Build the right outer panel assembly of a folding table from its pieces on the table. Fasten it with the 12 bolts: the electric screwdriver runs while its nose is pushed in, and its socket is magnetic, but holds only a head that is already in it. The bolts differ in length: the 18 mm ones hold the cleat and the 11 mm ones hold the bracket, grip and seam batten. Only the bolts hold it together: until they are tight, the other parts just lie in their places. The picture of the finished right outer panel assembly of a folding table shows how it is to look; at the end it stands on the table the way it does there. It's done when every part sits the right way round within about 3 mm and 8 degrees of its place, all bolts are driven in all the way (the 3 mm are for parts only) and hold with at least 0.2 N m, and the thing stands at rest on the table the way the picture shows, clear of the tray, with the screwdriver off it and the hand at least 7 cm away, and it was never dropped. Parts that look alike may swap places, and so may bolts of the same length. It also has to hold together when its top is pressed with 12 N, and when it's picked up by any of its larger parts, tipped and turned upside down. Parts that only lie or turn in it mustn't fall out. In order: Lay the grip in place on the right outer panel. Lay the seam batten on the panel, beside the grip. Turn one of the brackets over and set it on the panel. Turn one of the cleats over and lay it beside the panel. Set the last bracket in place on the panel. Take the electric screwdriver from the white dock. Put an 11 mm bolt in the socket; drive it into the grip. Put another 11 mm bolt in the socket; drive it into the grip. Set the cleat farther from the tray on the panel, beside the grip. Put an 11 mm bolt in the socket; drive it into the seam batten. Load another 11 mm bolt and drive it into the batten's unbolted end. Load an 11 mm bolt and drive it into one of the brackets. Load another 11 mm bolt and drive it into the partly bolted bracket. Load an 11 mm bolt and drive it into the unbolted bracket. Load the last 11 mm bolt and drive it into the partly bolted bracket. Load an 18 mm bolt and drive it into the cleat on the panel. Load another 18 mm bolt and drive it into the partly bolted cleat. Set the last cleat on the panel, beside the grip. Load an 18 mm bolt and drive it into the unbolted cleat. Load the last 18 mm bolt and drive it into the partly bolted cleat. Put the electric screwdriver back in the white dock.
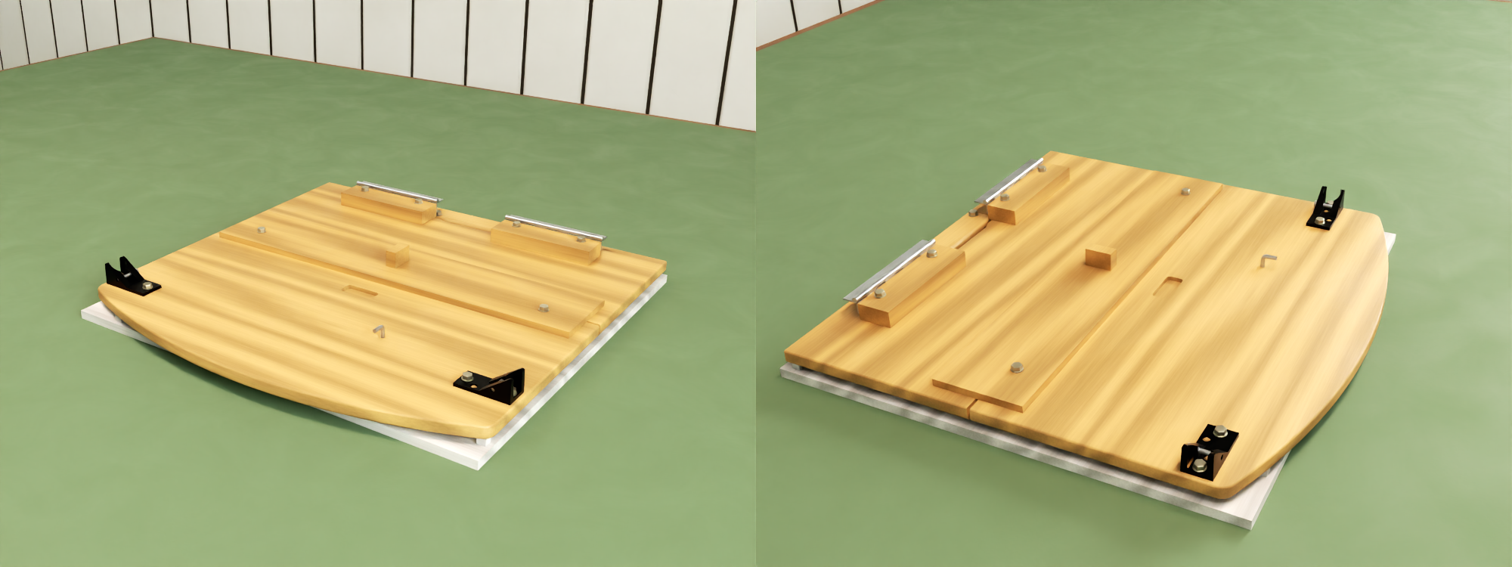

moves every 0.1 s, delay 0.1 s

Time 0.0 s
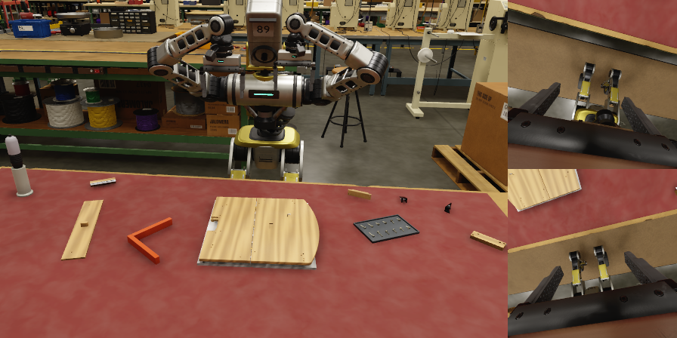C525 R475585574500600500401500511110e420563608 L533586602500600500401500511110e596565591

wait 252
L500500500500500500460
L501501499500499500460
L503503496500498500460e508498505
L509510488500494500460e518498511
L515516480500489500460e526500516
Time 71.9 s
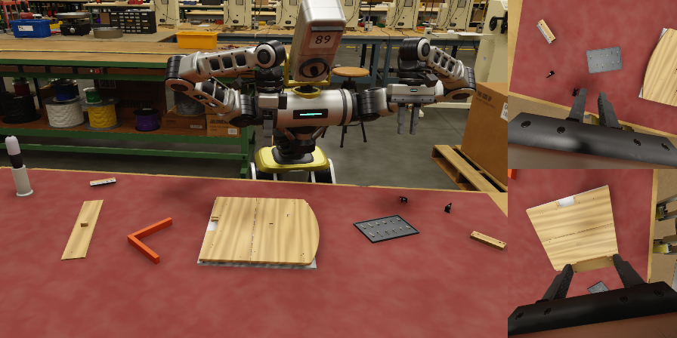C525 R509595502500600500507500600072e449559538 L603594514499598479400500503021e656571563

R473528492
R467535491
R465537490500499500500
R465537488
R466537488e482520510
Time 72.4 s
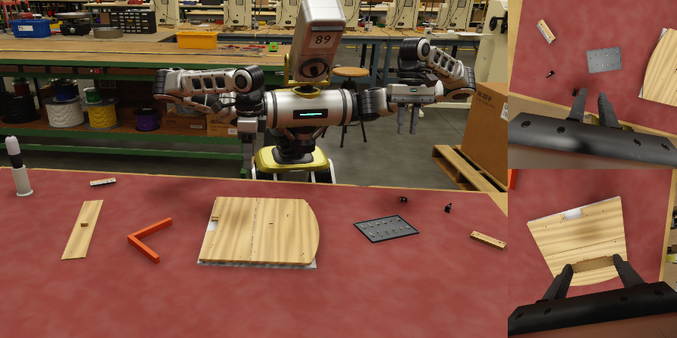C525 R494610498501600500507500600072e438570541 L603594514499598479400500503021e656571563

R466537489
R467537489
R467539490
R473539492
R480537494
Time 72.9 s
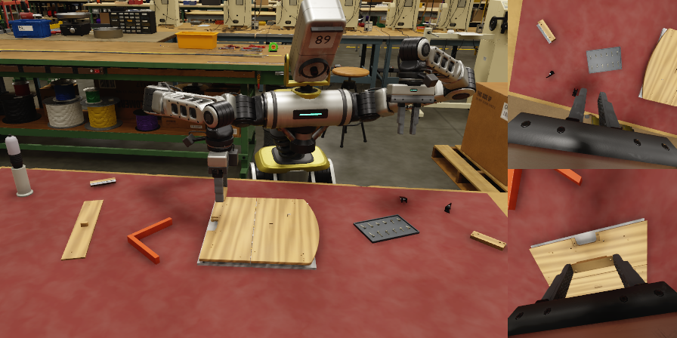C525 R476631492501600501506499600072e429581546 L603594514499598479400500503021e656571563

R489532496500499501500
R495526498
R499516499499500500500
R500507500
R500502500
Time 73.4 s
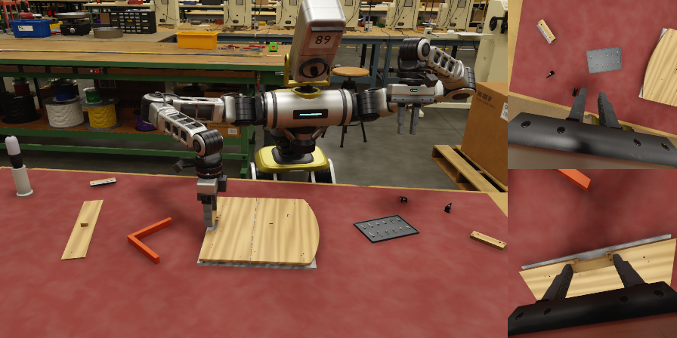C525 R471646490500600500505500600072e427587547 L603594514499598479400500503021e656571563

hold
hold
hold
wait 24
R500502500499500500500
R501503500498500501500e500497501
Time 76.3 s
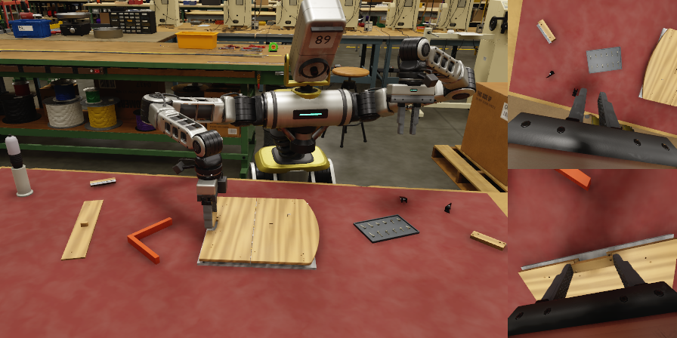C525 R471647490500600500506500600072e427587547 L603594514499598479400500503021e656571563

R501506500497500501500
R501507500497500501500
R500507500498500501500
R500504500
hold
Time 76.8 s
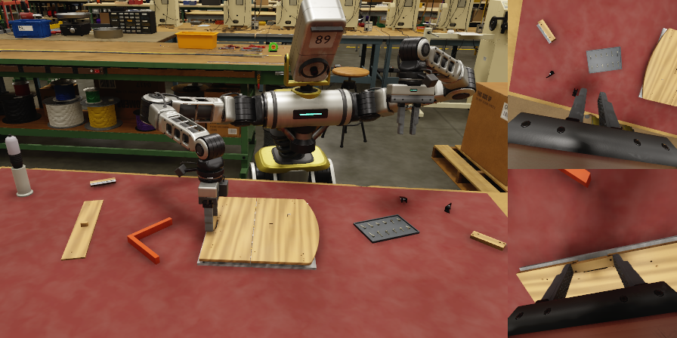C525 R471650490498600495506505600072e426587548 L603594514499598479400500503021e656571563

R500501501
R500501502
R500501503
R500502502501500500500
R499502501502500500500
R499502501503500500500
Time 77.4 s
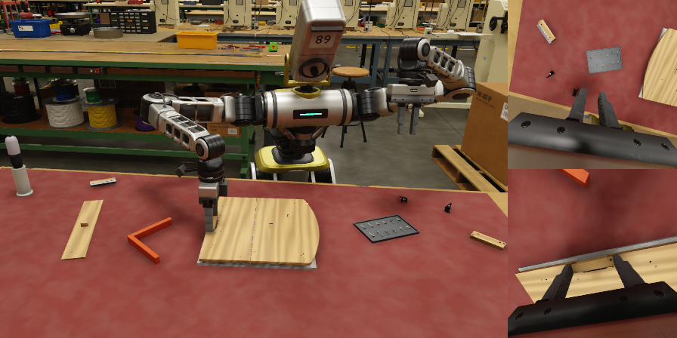C525 R471650490499600496506504600072e426588548 L603594514499598479400500503021e656571563

R499503501503500500500
R500502500
hold
hold
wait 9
R499501500500500500514
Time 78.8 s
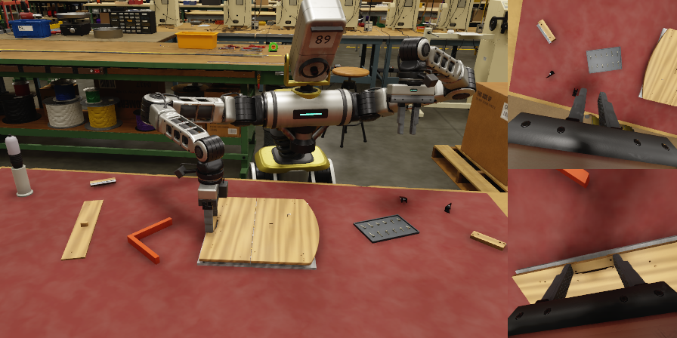C525 R471651490499600500506501600072e427587546 L603594514499598479400500503021e656571563

R499500500500500500510
R500500500
hold
hold
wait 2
R500497500
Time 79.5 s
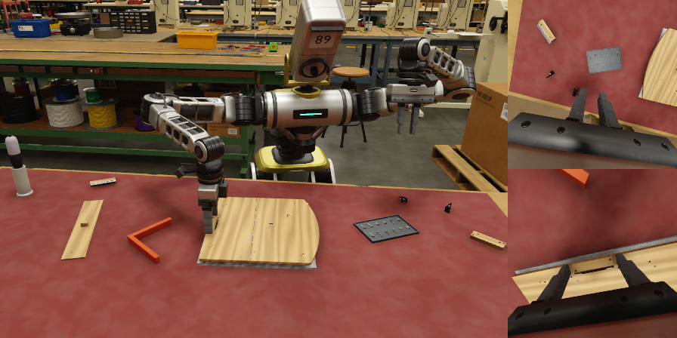C525 R471651490499600500506500600082e427587547 L603594514499598479400500503021e656571563

R501493500
R501486500
R500480499
R500480499
R501483500
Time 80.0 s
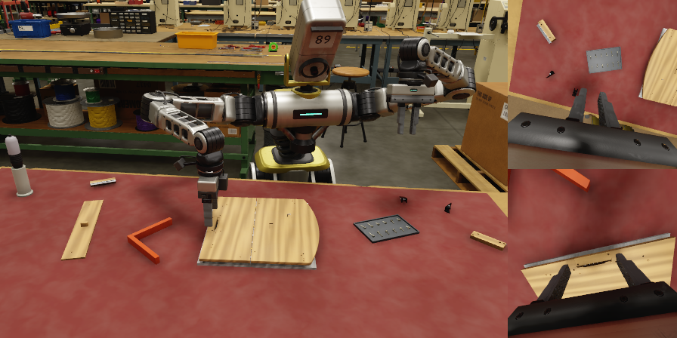C525 R471644490499600499506501600082e427586547 L603594514499598479400500503021e656571563

R500490500
hold
hold
hold
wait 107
R500500500500500500460
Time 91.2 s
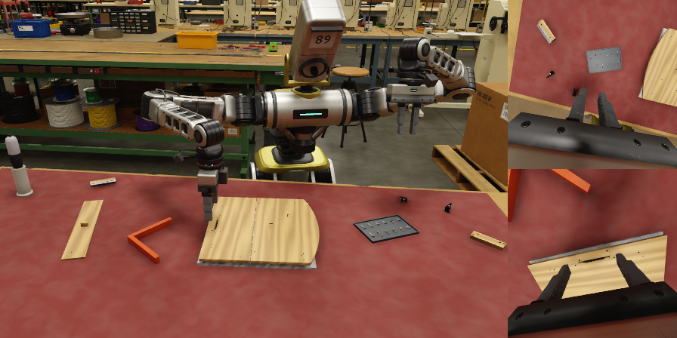C525 R471640490499600499506501600082e427585547 L603594514499598479400500503021e656571563

R498500500500500500460
R492500501500499500460
R479500501500498500500
R466500502500498500500
R456500502500497500500
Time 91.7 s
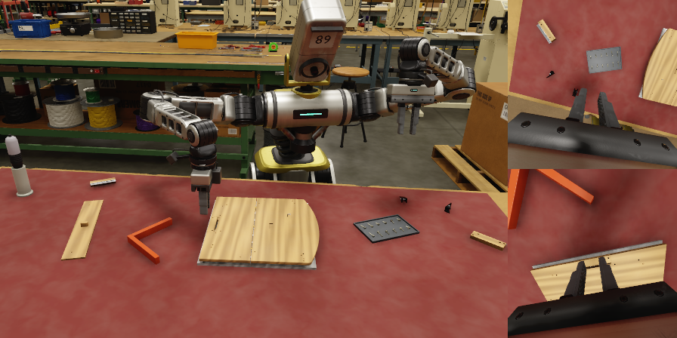C525 R465640490499600500504501600024e426586549 L603594514499598479400500503021e656571563

R451500502500496500500
R448500502500496500500
R447501503500496500500
R447501503500496500500
R448501503501496500500
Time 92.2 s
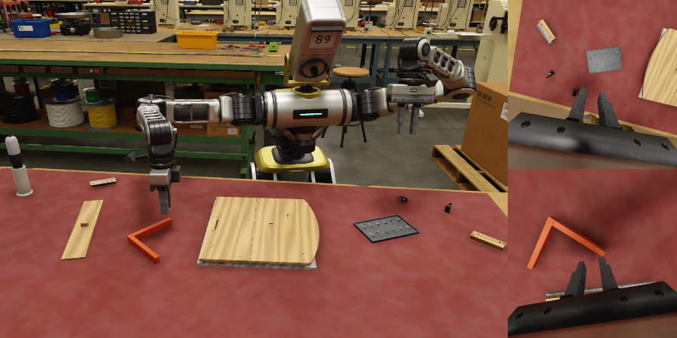C525 R438640491500600499497501600024e420593560 L603594514499598479400500503021e657571563

R450501502501496501500
R451501502500496501500
R451501502500496500500e500498502
R449501503500496500500
R448500503500496501500
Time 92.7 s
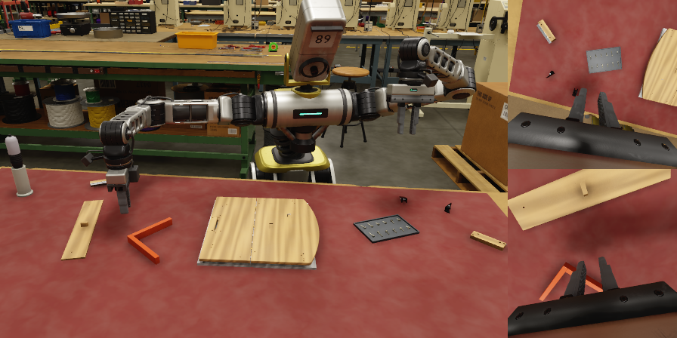C525 R410641492500600500489500599024e418595563 L603594514499598479400500503021e657570563

R449501504500496501500
R452503502500496500500
R459506501500497500500
R472510500500498501500
R484511500
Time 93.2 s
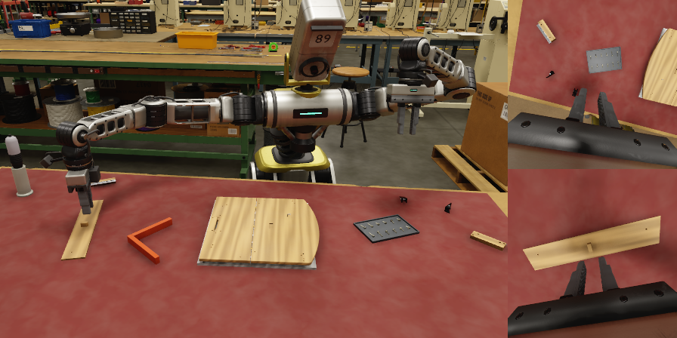C525 R385643493501600500483500599024e421592556 L603594514499598479400500503021e657570563

R493508499
hold
R500501499
hold
hold
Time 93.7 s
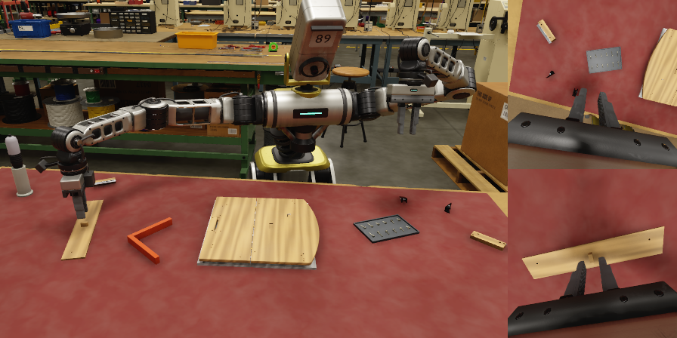C525 R383646493500600500483500598024e422593553 L603594514499598479400500503021e657570563

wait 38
R500502500
R500505499
R500510499
R500514498
R500515499
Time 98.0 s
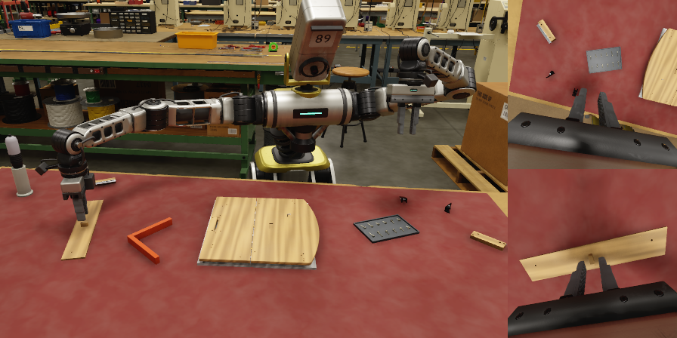C525 R383648493500600500483500598024e422594553 L603594514499598479400500503021e657570563

R500513500
R500509500
R500505500
hold
hold
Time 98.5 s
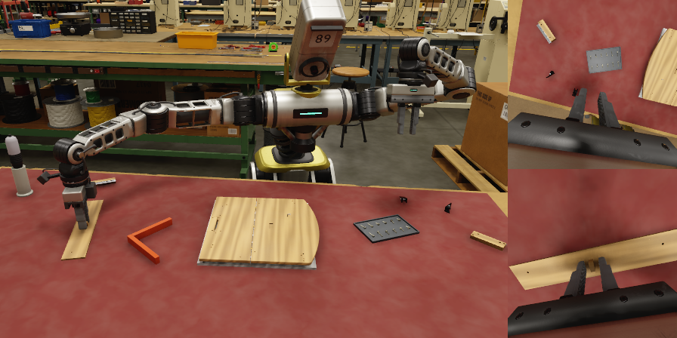C525 R383654492500600500483500598024e423595553 L603594514499598479400500503021e657570563

R500500500500500500497
R500500499500500500496
hold
R500500500500500500497
hold
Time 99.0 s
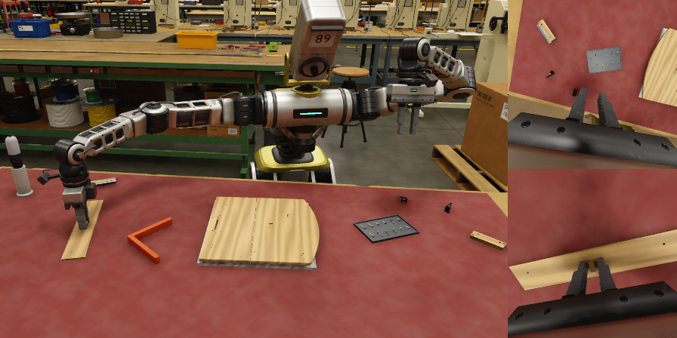C525 R383654492500600500483500598020e423595552 L603594514499598479400500503021e657570563

R500500500500500500497
hold
R500500500500500500497
hold
R500500500500500500497
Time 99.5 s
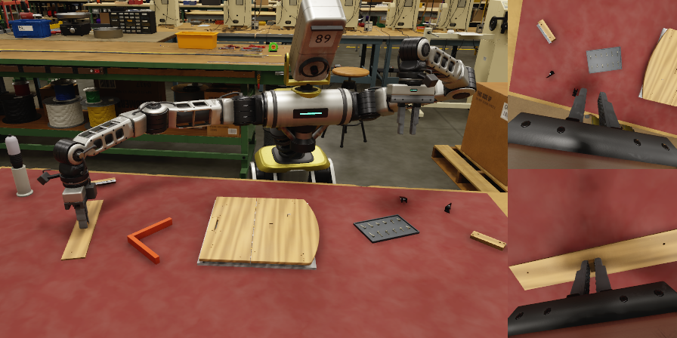C525 R383654492500600500483500598011e423595552 L603594514499598479400500503021e657570563

hold
hold
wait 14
R500498500
R500495500
R500485501
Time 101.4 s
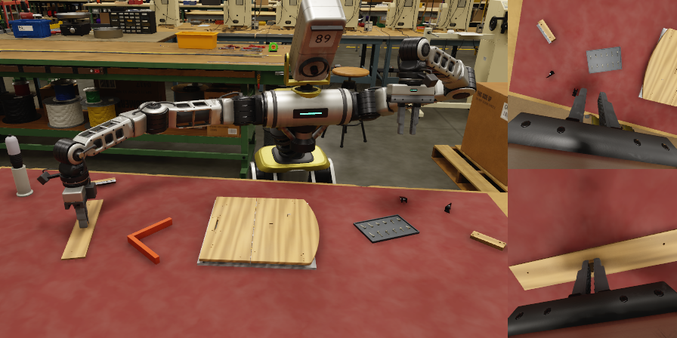C525 R383653492500600500483500598007e423595552 L603594514499598479400500503021e657570563

R501475501500501500500
R505468500500504500500
R512468499500509500500
R525477499500521500500
R537488498500531500500
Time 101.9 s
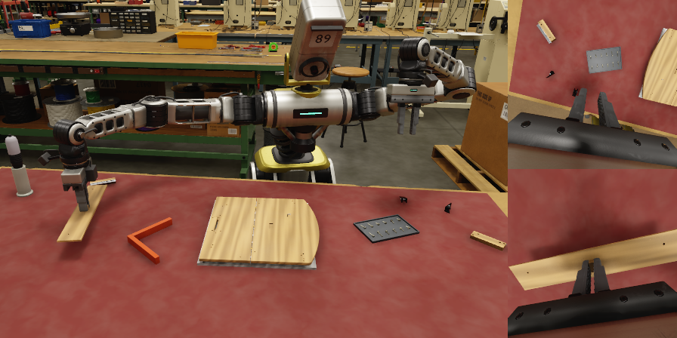C525 R386639492500600500493500600007e422592554 L603594514499598479400500503021e657570563

R545496498500538499500
R549499497500541499500
R552500497500543499500
R553501497500544499500
R553502498501545499500
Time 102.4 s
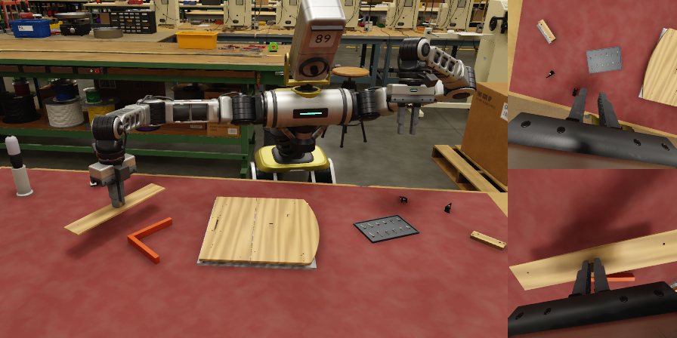C525 R412637491500600500562501579007e419594562 L603594514499598479400500503021e657570563

R553501498501544499500
R552499497500542499500e503493494
R550499497500541499500
R551500497500542499500
R553501497500544500500
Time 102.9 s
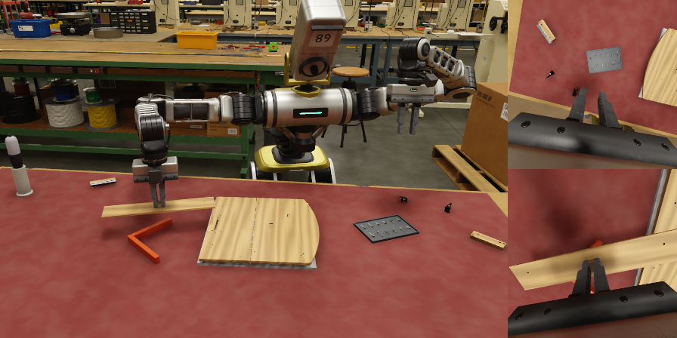C525 R439637490500600500599500511007e419592560 L603594514499598479400500503021e657570563

R554501497500545500500
R554501498500545499500e512488479
R553501497500544499500
R552500496500544499500
R553500497500545499500
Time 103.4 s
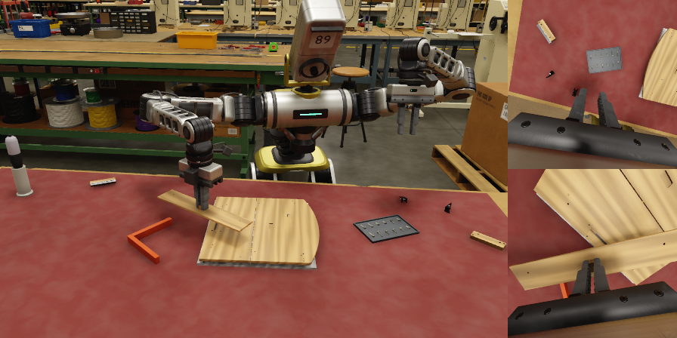C525 R468638489500600500576500435007e425587550 L603594514499598479400500503021e656571563

R553499498501545499500
R551499497500543499500e525484473
R547501497500540500500
R536504498500531500500
R524507499500521499500
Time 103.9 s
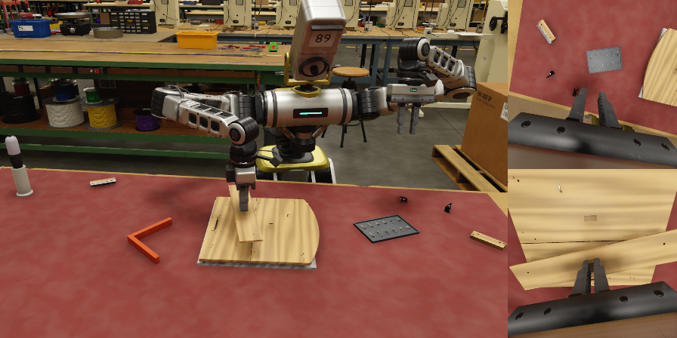C525 R495638488500600500509500400007e438579535 L603594514499598479400500503021e657570563

R511505499500511499500
R503503500
hold
hold
R500500500
hold
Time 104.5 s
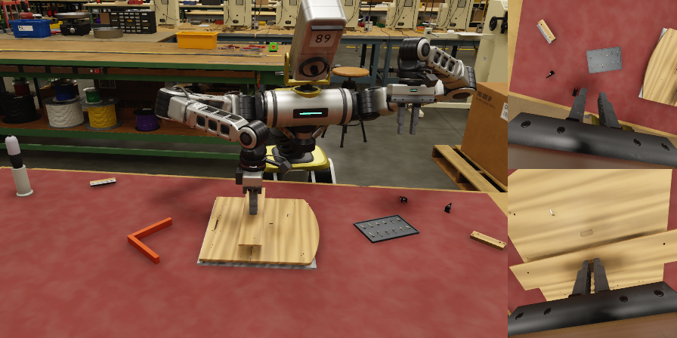C525 R499640488501600500495500400007e442579532 L603594514499598479400500503021e657570563

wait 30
R500501500
R501504500
R501510500
R501516500
R500517500
R500514500
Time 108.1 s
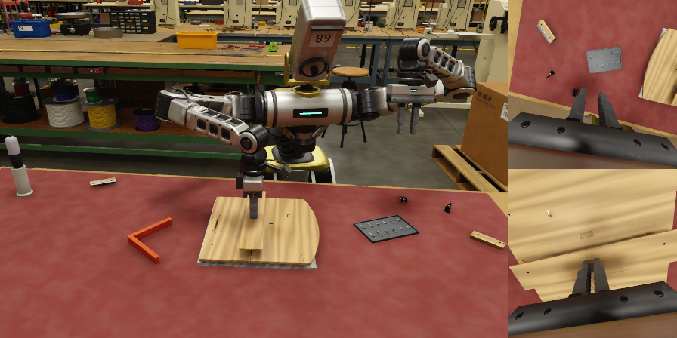C525 R500644488501600500495500400007e442580531 L603594514499598479400500503021e657570563

R500510500
R500507500
R500505500
hold
hold
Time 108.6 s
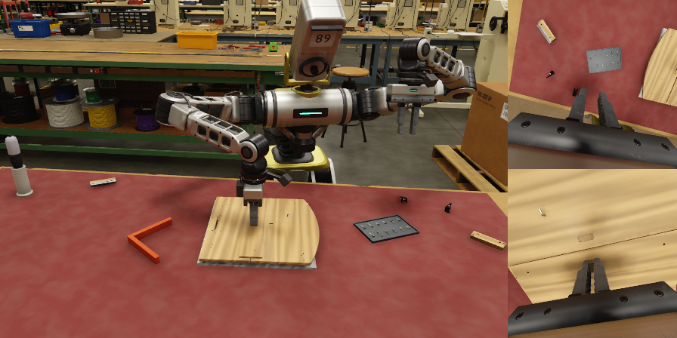C525 R500649488501600500495500400007e442582530 L603594514499598479400500503021e657570563

R499503500
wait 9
R499502500
R499501500501500500510
hold
R500500500
hold
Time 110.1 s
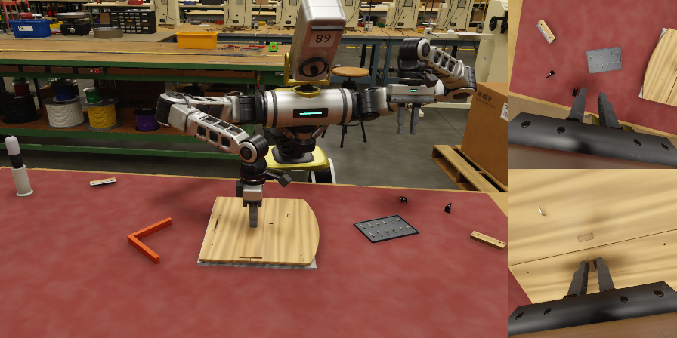C525 R500649488501600501495501400017e442583530 L603594514499598479400500503021e657570563

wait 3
R500497500
R500493500
R500487500
R500482500
R500481500
R500483500
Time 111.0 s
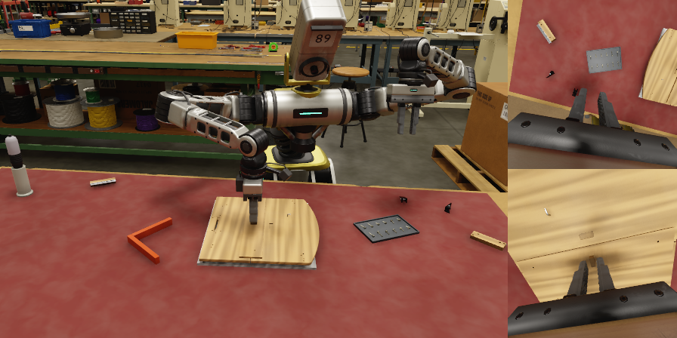C525 R500644488501600501495501400017e442581531 L603594514499598479400500503021e657570563

R500490500
hold
hold
R500500500
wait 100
L500500500500500500511
L501502501
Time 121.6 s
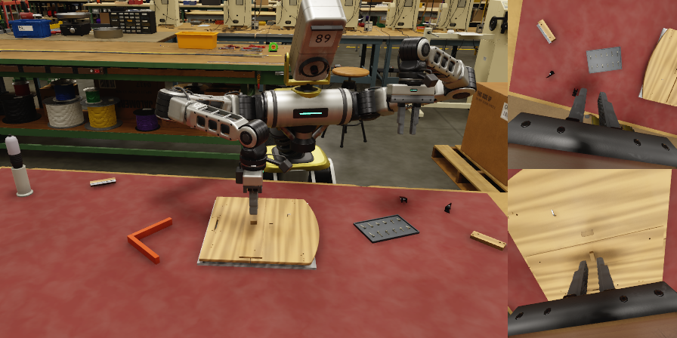C525 R500640488501600501495501400017e442579532 L603594514499598479400500503021e657570563

L502508504501501500500
L505519509502501500500
L508529513504502499500
L512536516505503499500
L513541518506503499500
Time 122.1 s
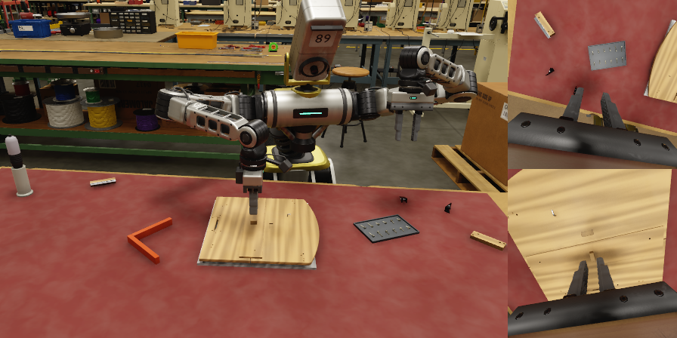C525 R500640488501600501495501400017e442579532 L605601517499598482400500505032e660574566

L513545520506503499500
L513546521506503499500
L515546521506504500500e514520522
L516545519506504500500
L513542517506503500500
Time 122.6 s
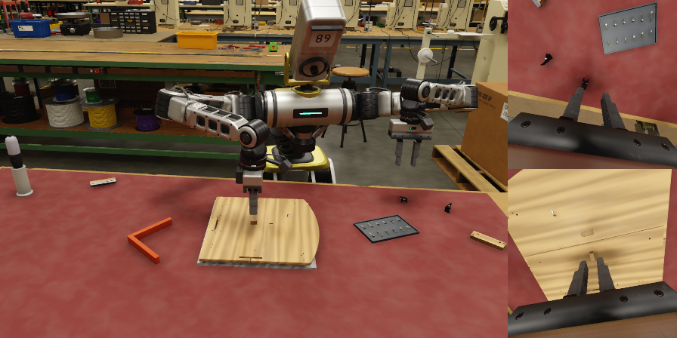C525 R500640488501600501495501400017e442579532 L612625528500600493401501511032e668586575

L510538514505502499500
L506531510
L503522506501501500500
L501512502
L500505501
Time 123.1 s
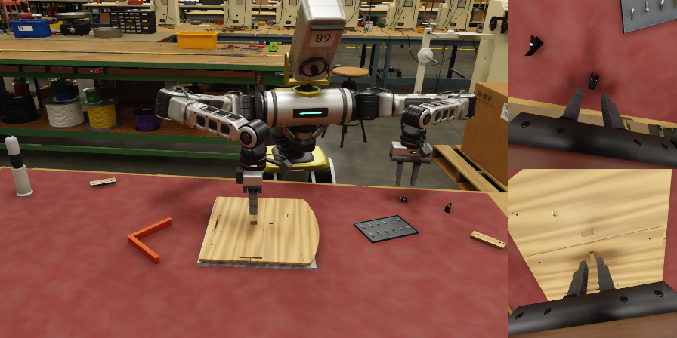C525 R500640488501600501495501400017e442579532 L617644535500600500401500515032e671594582

hold
L500500500
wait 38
L500501500
L500502500
L500506500
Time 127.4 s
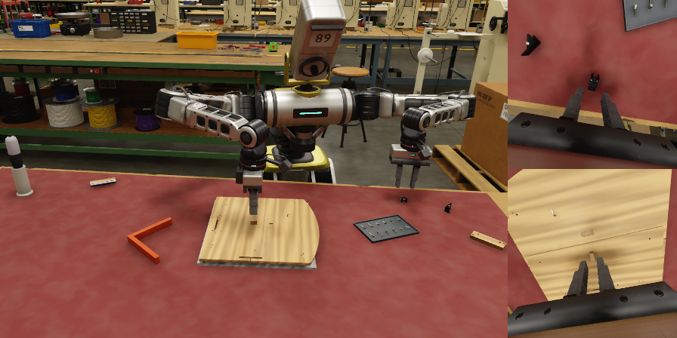C525 R500640488501600501495501400017e442579532 L617645535500600500401500515032e671594582

L500512500
L500517500
L500518500
L500516501
L500510501500501500500
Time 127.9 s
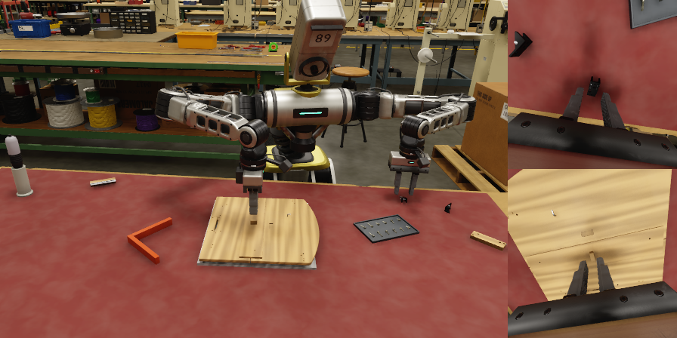C525 R500640488501600501495501400017e442579532 L617652535500600500401500515032e671596582

L500505501
L500502500
hold
L500500500
L500500500500500500497
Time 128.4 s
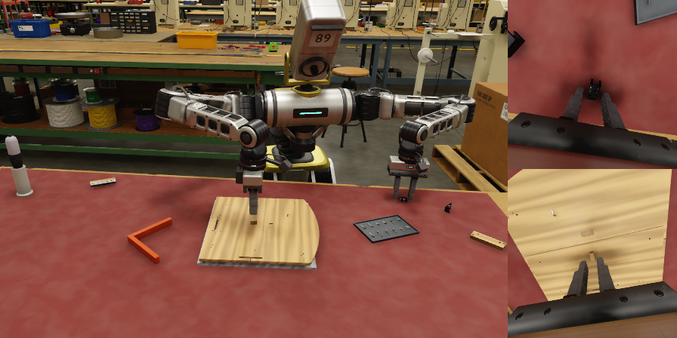C525 R500640488501600501495501400017e442579532 L617655535500600500401500516032e671597582

L500500500500500500508
L500500500500500500497
hold
L500500500500500500497
hold
